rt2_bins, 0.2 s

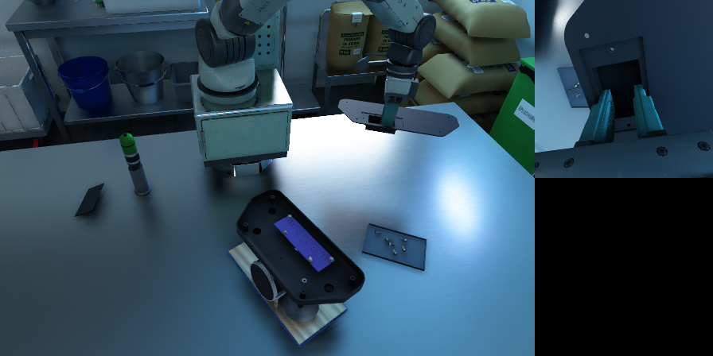R 204 342 988, 13 -6 -99, -88 46 -15, 26. Camera 883 -114 1517, -70 16 -69, 20 98 2

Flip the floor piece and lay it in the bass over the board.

0 158 109 130 129 131 114 146
